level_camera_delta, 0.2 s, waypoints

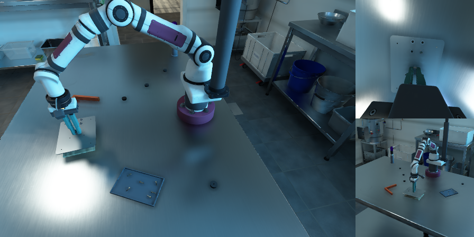R -385 538 507, 0 100 0, 95 0 30, 8. Camera 588, 0 68 73, 100 0 0

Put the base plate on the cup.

R500499500500500500492
